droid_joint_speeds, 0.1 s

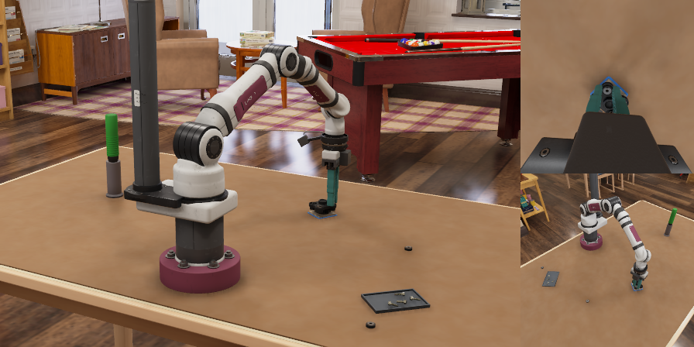R joints 10 57 70 -17 62 57, 502 -90 41, 0 0 -100, -99 -11 0, 17. Camera -1351 -843 701, 85 44 -28, 46 -89 1

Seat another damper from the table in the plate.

[0.00, 0.02, -0.03, -0.01, 0.04, -0.02, 0.61]
